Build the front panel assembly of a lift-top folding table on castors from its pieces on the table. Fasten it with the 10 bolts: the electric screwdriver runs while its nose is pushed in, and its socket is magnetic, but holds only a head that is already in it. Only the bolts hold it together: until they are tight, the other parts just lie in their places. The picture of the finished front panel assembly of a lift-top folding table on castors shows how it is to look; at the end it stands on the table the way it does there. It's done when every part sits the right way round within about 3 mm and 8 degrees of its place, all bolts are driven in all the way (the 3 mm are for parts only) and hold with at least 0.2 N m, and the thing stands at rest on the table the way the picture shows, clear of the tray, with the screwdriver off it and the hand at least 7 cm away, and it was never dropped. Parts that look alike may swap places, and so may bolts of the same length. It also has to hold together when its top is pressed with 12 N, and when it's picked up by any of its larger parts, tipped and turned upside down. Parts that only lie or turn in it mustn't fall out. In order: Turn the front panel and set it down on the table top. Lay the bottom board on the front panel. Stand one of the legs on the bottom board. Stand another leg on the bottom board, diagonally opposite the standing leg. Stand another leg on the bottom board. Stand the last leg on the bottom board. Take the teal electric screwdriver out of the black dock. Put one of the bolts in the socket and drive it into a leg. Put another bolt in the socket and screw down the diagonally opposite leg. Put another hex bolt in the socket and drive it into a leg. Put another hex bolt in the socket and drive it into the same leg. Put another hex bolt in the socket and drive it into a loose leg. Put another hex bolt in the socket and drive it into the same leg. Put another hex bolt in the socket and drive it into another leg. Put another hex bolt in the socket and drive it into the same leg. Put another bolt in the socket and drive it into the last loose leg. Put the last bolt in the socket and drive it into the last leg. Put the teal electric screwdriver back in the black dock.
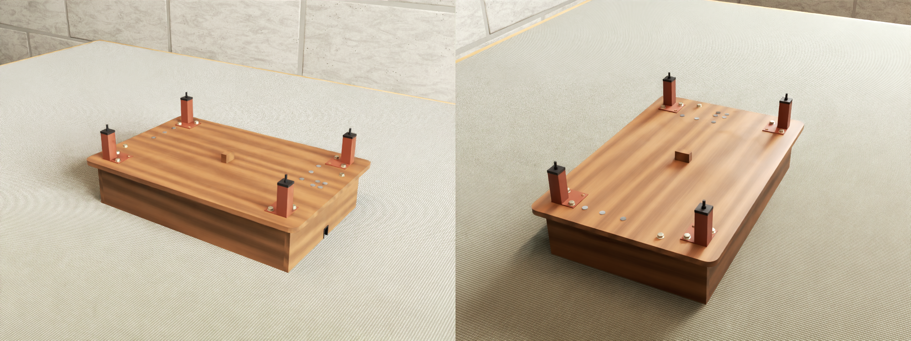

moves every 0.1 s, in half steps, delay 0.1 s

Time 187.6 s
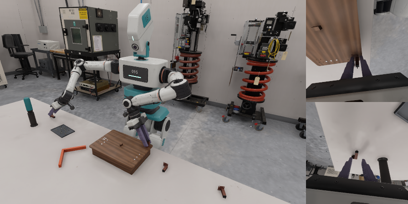C524 R307662541431569523468500405037e357574588 L501655443541588476550500586023e539566437

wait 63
L500500500500500500477
hold
hold
hold
hold
hold
hold
hold
hold
hold
hold
hold
hold
hold
hold
L500498502
L500494502
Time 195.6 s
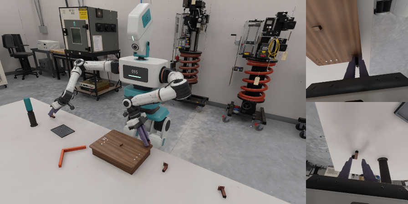C524 R307662541431569523468500405037e358574588 L501655443541588476550500586012e539566437

L500486500
L500482500
L500484500
L500488500
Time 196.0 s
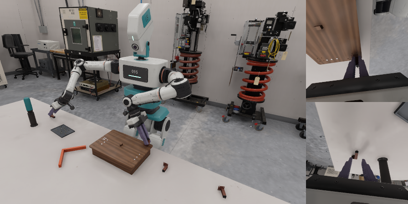C524 R307662541431569523468500405037e357574588 L501652443541588476550500586012e539565437

hold
L500498500
hold
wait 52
L500504498500502498500
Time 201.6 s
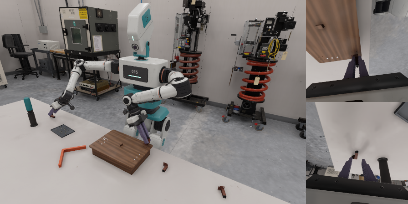C524 R307662541431569523468500405037e357574588 L501651443541588476550500586012e539564437

L500508498498502496500
L500514498495500492500
L500518498495500492500
L500518498498502494500
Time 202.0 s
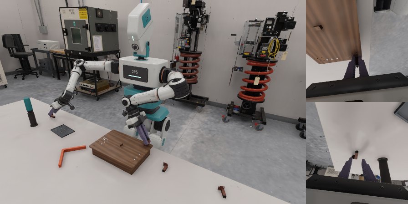C524 R307662541431569523468500405037e357574588 L501654443545585473551500586012e535566437

L502514500
L502510500
hold
L502512500
